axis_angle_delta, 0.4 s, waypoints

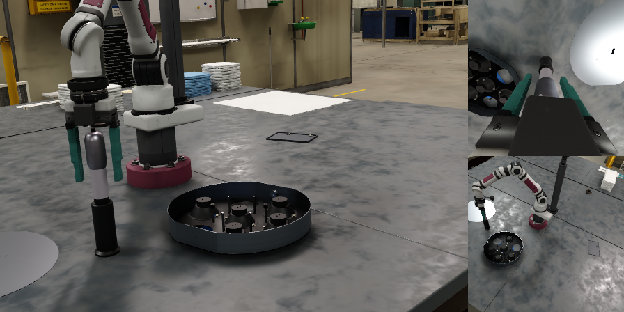R 303 -320 152, 0 0 -100, -73 -69 0, 60. Camera 1169 -741 435, -73 63 -27, 66 75 -5

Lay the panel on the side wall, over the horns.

position: -3.0 3.3 0.2
